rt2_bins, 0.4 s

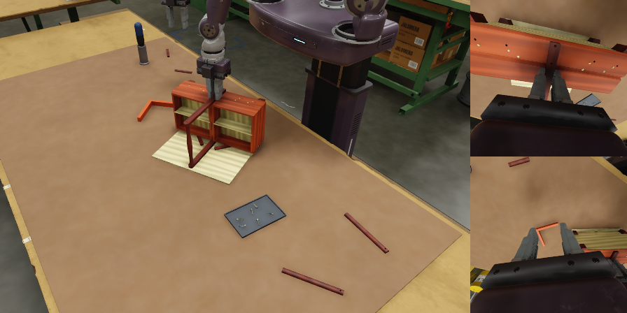R 255 -457 292, 0 1 -100, -58 82 1, 45. L 335 -102 186, 0 0 -100, -44 90 1, 16. Base. Camera 906 780 802, -46 -62 -64, -80 60 0

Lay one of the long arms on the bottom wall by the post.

0 128 128 128 128 128 128 132 128 128 128 129 128 128 170 128 128 128
